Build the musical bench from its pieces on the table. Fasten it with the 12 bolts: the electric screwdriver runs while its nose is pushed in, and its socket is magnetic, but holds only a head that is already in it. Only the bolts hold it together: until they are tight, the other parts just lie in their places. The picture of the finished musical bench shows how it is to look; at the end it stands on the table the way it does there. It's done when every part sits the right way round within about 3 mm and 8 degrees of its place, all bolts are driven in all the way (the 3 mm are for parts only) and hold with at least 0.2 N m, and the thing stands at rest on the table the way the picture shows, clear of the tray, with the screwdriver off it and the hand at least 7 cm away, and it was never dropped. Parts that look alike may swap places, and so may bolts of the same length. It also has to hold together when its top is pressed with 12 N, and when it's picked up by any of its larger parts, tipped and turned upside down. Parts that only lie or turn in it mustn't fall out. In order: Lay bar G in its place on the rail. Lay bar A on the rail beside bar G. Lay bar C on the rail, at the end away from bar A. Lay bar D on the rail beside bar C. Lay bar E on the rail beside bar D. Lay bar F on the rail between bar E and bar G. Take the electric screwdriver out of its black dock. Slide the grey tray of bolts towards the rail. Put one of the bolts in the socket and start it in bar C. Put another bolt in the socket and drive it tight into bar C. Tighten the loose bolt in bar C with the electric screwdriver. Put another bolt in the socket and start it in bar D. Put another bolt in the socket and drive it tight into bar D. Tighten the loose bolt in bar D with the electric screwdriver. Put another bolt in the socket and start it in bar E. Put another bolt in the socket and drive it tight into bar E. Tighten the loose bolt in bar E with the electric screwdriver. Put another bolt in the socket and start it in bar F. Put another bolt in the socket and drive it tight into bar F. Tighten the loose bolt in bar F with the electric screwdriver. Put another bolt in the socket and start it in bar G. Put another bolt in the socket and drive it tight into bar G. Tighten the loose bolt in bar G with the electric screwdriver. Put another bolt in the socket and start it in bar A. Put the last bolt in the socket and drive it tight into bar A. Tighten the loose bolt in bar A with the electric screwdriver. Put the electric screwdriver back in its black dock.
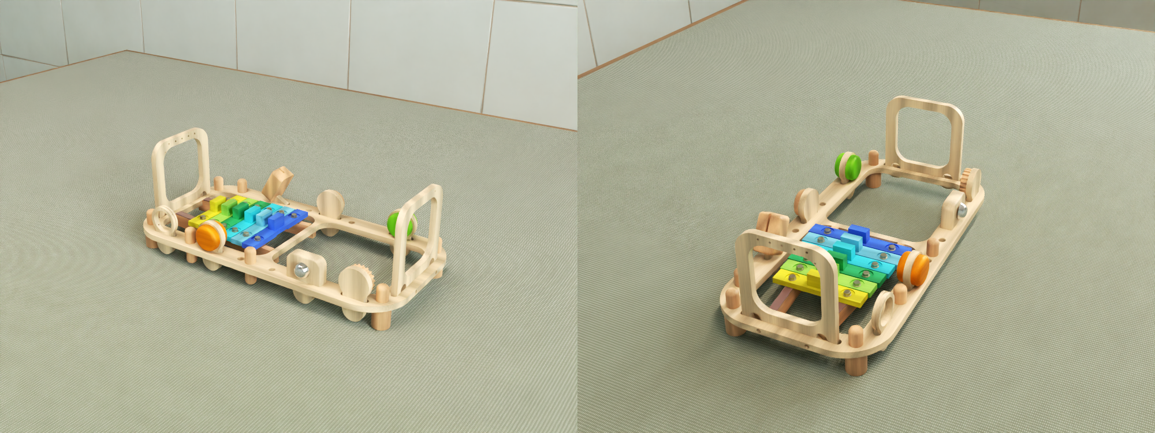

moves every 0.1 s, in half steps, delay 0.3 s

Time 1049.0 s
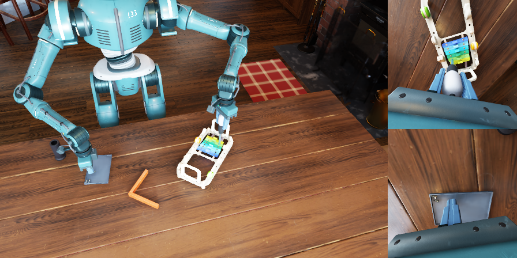C546 R396769434496600499475500597000e338705481 L532736472498600499445500583034e549672546

hold
hold
hold
hold
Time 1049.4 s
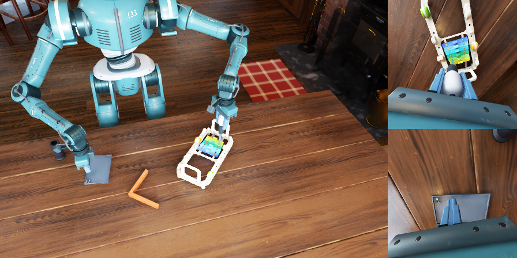C546 R395767434496600499475500597000e336704482 L532736472498600499445500583034e549672546

hold
hold
hold
hold
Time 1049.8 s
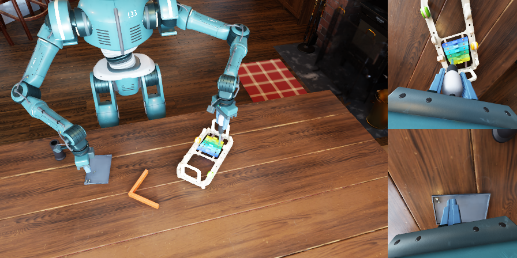C546 R395767434496600499475500597000e336704482 L532736472498600499445500583034e549672546

hold
hold
hold
hold
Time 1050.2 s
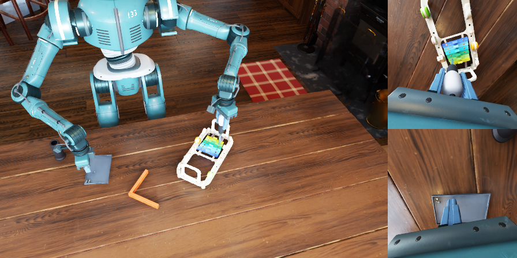C546 R395767434496600499475500597000e336704482 L532736472498600499445500583034e549672546

hold
hold
hold
hold
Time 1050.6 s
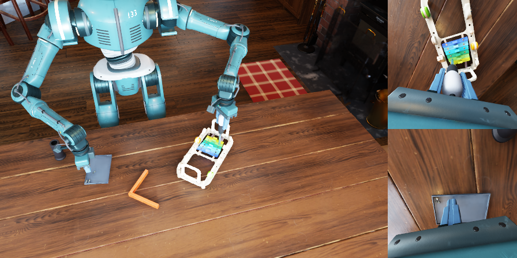C546 R395767434496600499475500597000e336704482 L532736472498600499445500583034e549672546

hold
hold
hold
hold
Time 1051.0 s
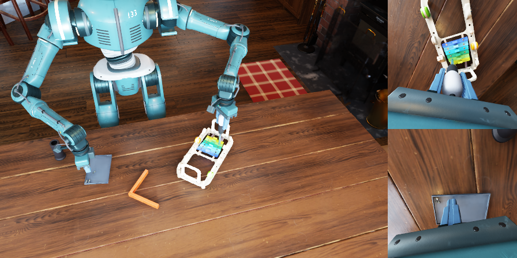C546 R395767434496600499475500597000e336704482 L532736472498600499445500583034e549672546

hold
hold
hold
hold
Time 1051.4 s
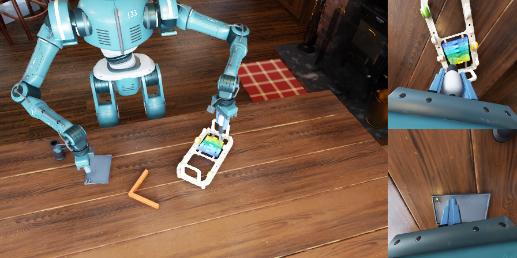C546 R395767434496600499475500597000e336704482 L532736472498600499445500583034e549672546

hold
hold
hold
hold
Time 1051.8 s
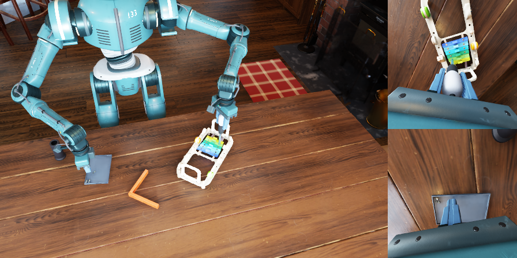C546 R395767434496600499475500597000e336704482 L532736472498600499445500583034e549672546

hold
hold
hold
hold
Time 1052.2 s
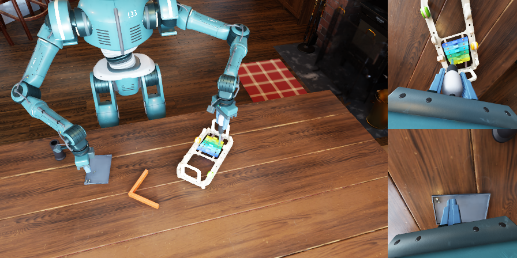C546 R395767434496600499475500597000e336704482 L532736472498600499445500583034e549672546

hold
hold
hold
hold
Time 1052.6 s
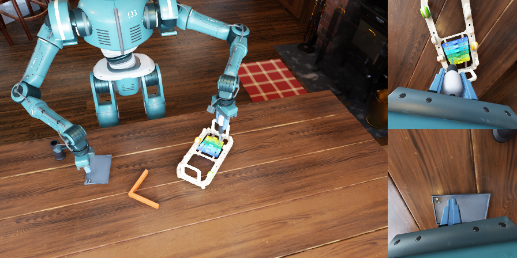C546 R395767434496600499475500597000e336704482 L532736472498600499445500583034e549672546

hold
hold
hold
hold
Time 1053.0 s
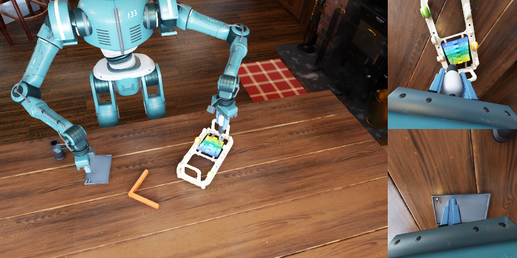C546 R395767434496600499475500597000e336704482 L532736472498600499445500583034e549672546

hold
hold
hold
hold
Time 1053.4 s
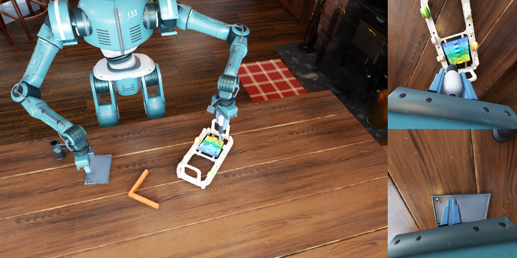C546 R395767434496600499475500597000e336704482 L532736472498600499445500583034e549672546

hold
hold
hold
hold
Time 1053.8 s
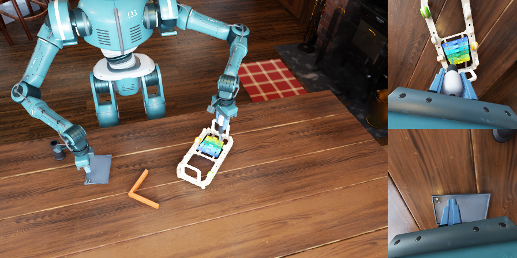C546 R395767434496600499475500597000e336704482 L532736472498600499445500583034e549672546

hold
R500498500500498500514
R500492498500492500509
R499486496500482500500
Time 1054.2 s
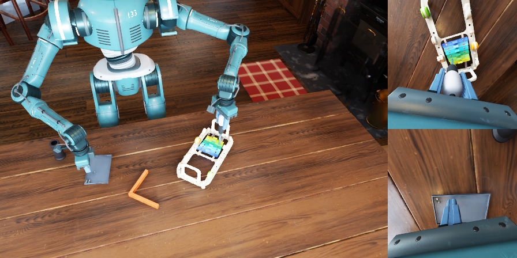C546 R395767434496600499475500597000e336704482 L532736472498600499445500583034e549672546

R501486494500466500500
R502492491502452500500
R504502491502446500500
R505512493500452500500
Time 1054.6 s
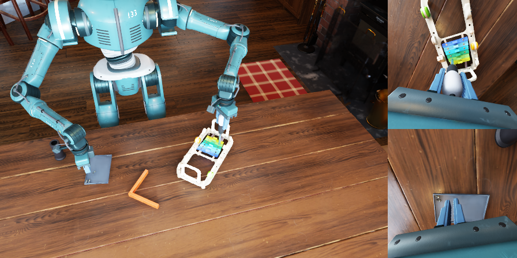C546 R395765433497600499466500594008e336704481 L532736472498600499445500583034e549672546

R503516495500468500500
R500514498500484500500
hold
hold
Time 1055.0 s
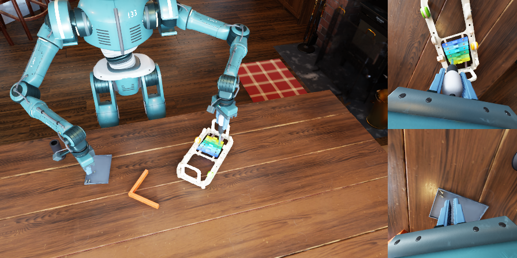C546 R396766431497600498436499577008e337702479 L532736472498600499445500583034e549672546

hold
hold
hold
hold
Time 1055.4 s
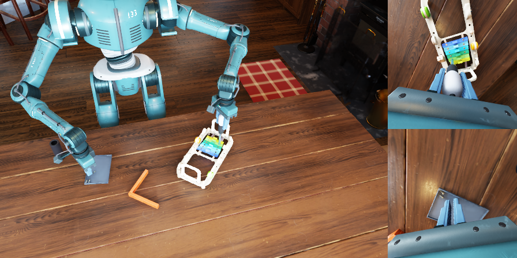C546 R396767431497600498433499574008e338702479 L532736472498600499445500583034e549672546

hold
hold
hold
hold
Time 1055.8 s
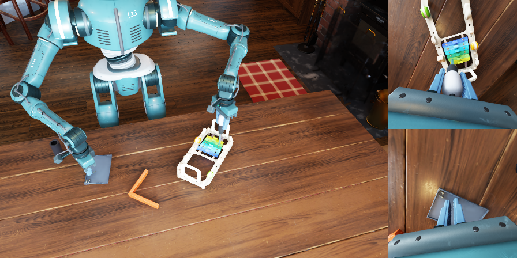C546 R396767431497600498433499574008e338702479 L532736472498600499445500583034e549672546

hold
hold
hold
hold
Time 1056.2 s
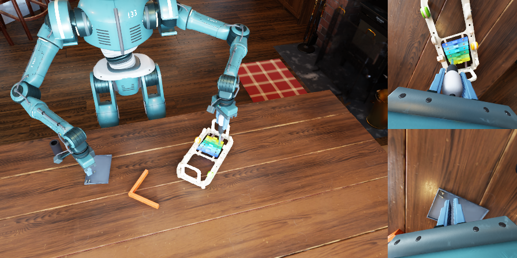C546 R396767431497600498433499574008e338702479 L532736472498600499445500583034e549672546

hold
hold
hold
hold
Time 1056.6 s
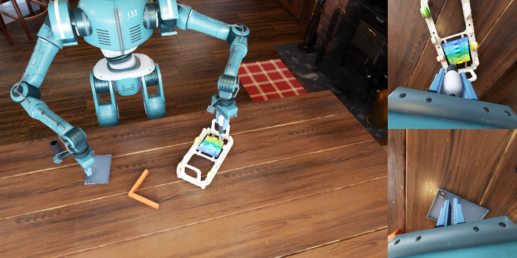C546 R396767431497600498433499574008e338702479 L532736472498600499445500583034e549672546

hold
hold
hold
hold
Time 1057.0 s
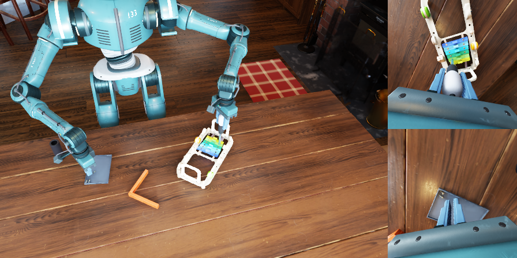C546 R396767431497600498433499574008e338702479 L532736472498600499445500583034e549672546

hold
hold
hold
hold
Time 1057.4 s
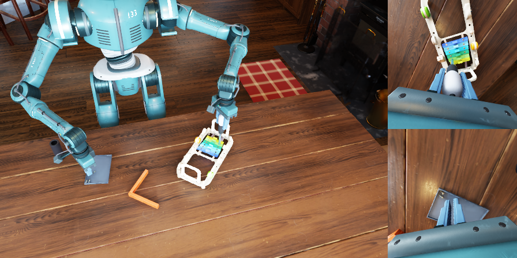C546 R396767431497600498433499574008e338702479 L532736472498600499445500583034e549672546

hold
hold
hold
hold
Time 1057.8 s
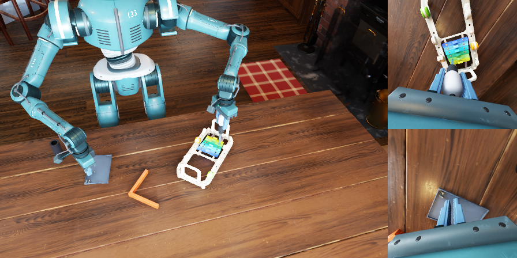C546 R396767431497600498433499574008e338702479 L532736472498600499445500583034e549672546

hold
hold
R502504502
R505508503
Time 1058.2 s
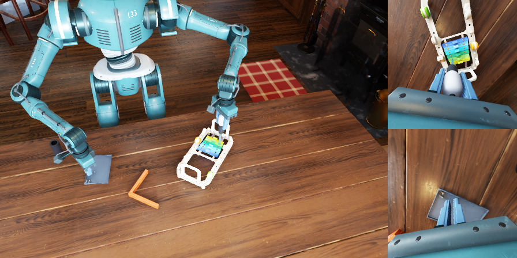C546 R396767431497600498433499574008e338702479 L532736472498600499445500583034e549672546

R507510505
R505508507
R505506507
R503506506e500498498
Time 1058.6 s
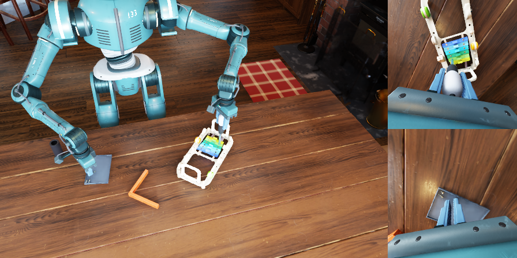C546 R397768432497600498433499574008e338703479 L532736472498600499445500583034e549672546

R503508504
R500510500
R502512500
R500510500
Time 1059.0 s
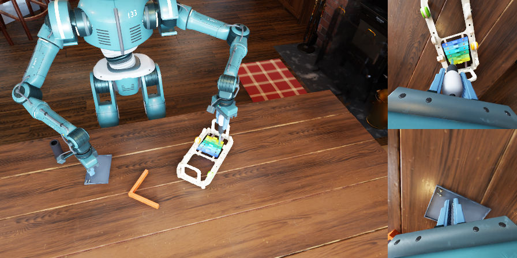C546 R398770433497600498433499574008e339703479 L532736472498600499445500583034e549672546

R500508500
R500500500
hold
hold
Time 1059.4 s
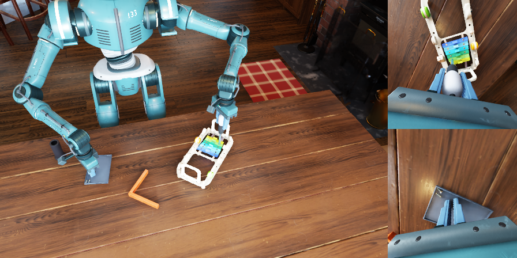C546 R398772433497600498433500574008e339704479 L532736472498600499445500583034e549672546

hold
hold
hold
R500500500500500500492
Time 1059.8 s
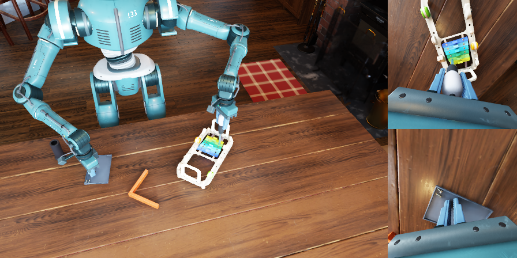C546 R398772433497600498433499574008e339704479 L532736472498600499445500583034e549672546

hold
hold
hold
hold
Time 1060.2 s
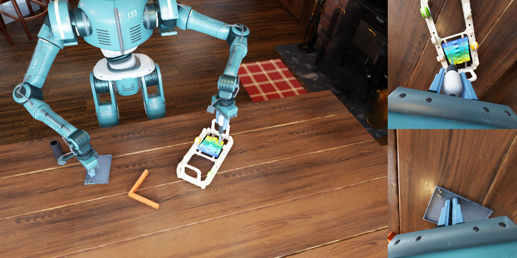C546 R398772433497600498433499574002e339704479 L532736472498600499445500583034e549672546

R500498500
R500494502
R500486500
R500482500
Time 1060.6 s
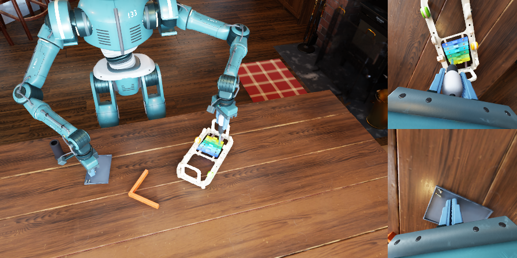C546 R398772433497600498433499574002e339704479 L532736472498600499445500583034e549672546

R500486498
hold
hold
hold
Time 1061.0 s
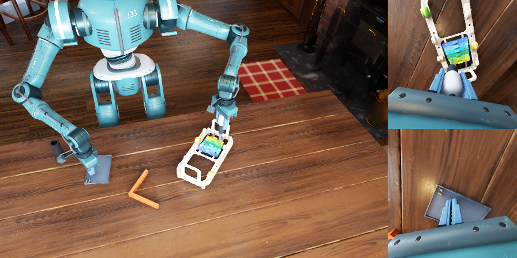C546 R398769433497600498433499574002e339703479 L532736472498600499445500583034e549672546

hold
hold
hold
hold
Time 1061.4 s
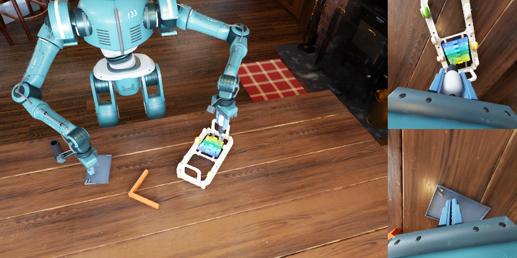C546 R398769433497600498433499574002e339703479 L532736472498600499445500583034e549672546

hold
hold
hold
hold
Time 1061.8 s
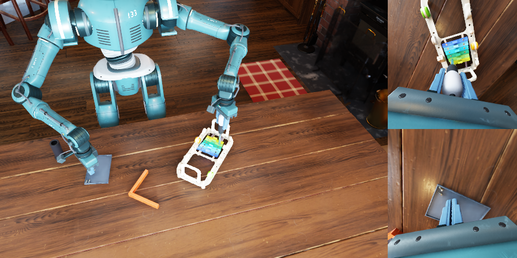C546 R398769433497600498433499574002e339703479 L532736472498600499445500583034e549672546

hold
hold
hold
hold
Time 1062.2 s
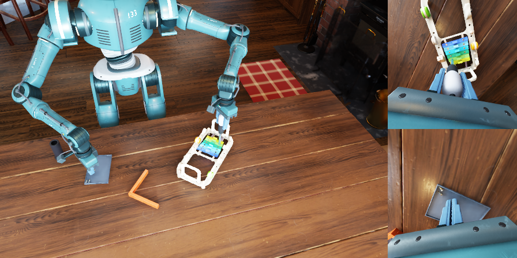C546 R398769433497600498433499574002e339703479 L532736472498600499445500583034e549672546

hold
hold
hold
hold
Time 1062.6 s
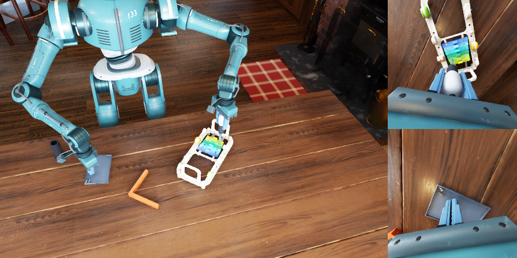C546 R398769433497600498433499574002e339703479 L532736472498600499445500583034e549672546

hold
hold
hold
hold
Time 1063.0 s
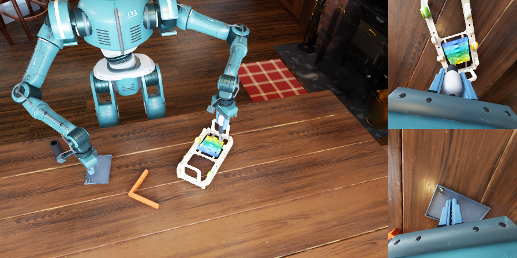C546 R398769433497600498433499574002e339703479 L532736472498600499445500583034e549672546

hold
hold
hold
hold
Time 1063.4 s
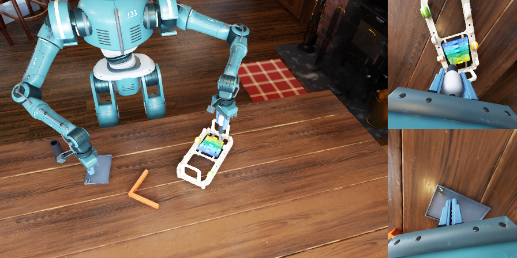C546 R398769433497600498433499574002e339703479 L532736472498600499445500583034e549672546

hold
hold
hold
hold
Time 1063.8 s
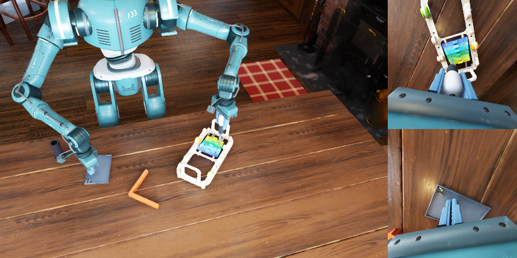C546 R398769433497600498433499574002e339703479 L532736472498600499445500583034e549672546

hold
hold
hold
hold
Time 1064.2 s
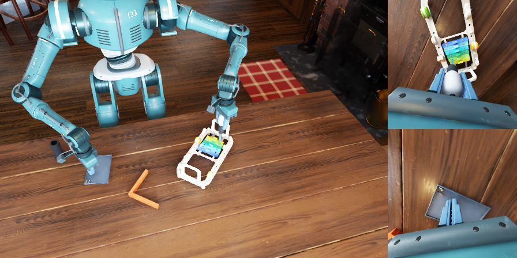C546 R398769433497600498433499574002e339703479 L532736472498600499445500583034e549672546

hold
hold
hold
hold
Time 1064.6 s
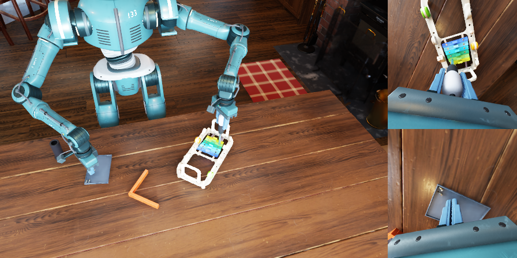C546 R398769433497600498433499574002e339703479 L532736472498600499445500583034e549672546

hold
hold
hold
hold
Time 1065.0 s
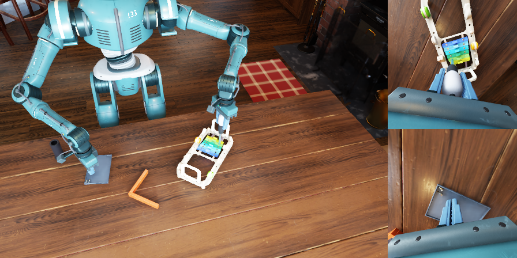C546 R398769433497600498433499574002e339703479 L532736472498600499445500583034e549672546

hold
hold
hold
hold
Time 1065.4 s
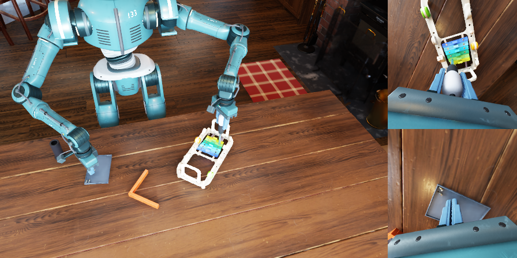C546 R398769433497600498433499574002e339703479 L532736472498600499445500583034e549672546

hold
hold
hold
hold
